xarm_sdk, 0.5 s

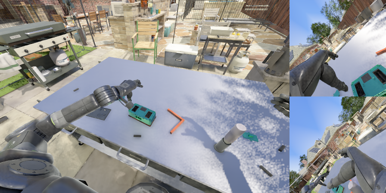R 444 -291 337, -1 100 8, 99 0 16, 96, tips 15 -13 123, 21 105 124, 4 106 125, -13 107 122, -28 105 102. L 506 264 188, 47 0 -88, -86 21 -46, 96, tips 15 11 123, 24 -104 125, 6 -104 125, -10 -40 66, -21 -39 59. Base. Head 22 40. Camera 100 31 602, 67 29 -69, 37 -93 -2
right.set_servo_cartesian([444.5, -290.5, 337.1, 64.6, -79.8, -154.5])
right.set_gripper_position(850)
right.move_thumb(14.9, -12.5, 122.8)
right.move_index(21.4, 105.4, 123.9)
right.move_middle(3.7, 106.1, 125.4)
right.move_ring(-12.5, 106.8, 121.9)
right.move_little(-28.1, 104.6, 102.1)
left.set_servo_cartesian([505.9, 263.7, 188.3, -152.3, 5.8, -100.6])
left.set_gripper_position(850)
left.move_thumb(14.7, 10.8, 123.3)
left.move_index(24.0, -104.3, 124.8)
left.move_middle(6.1, -104.1, 125.5)
left.move_ring(-9.7, -39.8, 65.8)
left.move_little(-20.9, -38.9, 59.2)
base.move(0.0, 0.0, 0.0)
head.move(22.0, 40.2)

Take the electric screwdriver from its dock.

right.set_servo_cartesian([443.4, -291.1, 299.2, 64.7, -79.8, -154.6])
right.move_thumb(15.3, -12.2, 122.5)
right.move_middle(3.7, 106.4, 125.1)
right.move_little(-28.1, 104.1, 102.3)
left.set_servo_cartesian([505.9, 263.9, 188.2, -152.3, 5.8, -100.6])
left.move_thumb(14.7, 10.9, 123.2)
left.move_index(23.9, -104.0, 124.5)
left.move_ring(-9.7, -39.9, 65.4)
left.move_little(-20.8, -39.3, 59.0)
